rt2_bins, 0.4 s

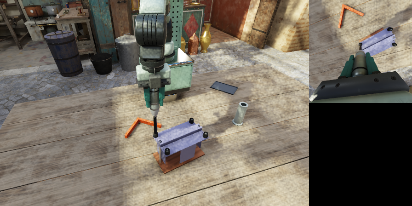R 427 -178 276, 0 0 -100, 13 99 0, 33. Camera 873 -292 618, -77 20 -60, 27 96 -3

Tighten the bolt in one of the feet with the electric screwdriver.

0 128 128 128 128 128 128 254
